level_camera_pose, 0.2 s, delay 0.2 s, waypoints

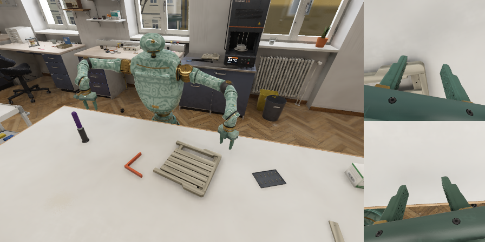R -663 672 1098, 1 100 0, -99 1 11, 58. L 268 728 771, 2 100 0, 65 -1 -76, 58. Base. Camera 823, 0 58 81, 100 0 0
R334668524501600500401501511058 L567682443502600500565499424058 B500500500

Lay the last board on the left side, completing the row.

R334668525 L581682450501600500594499466058 B500501500
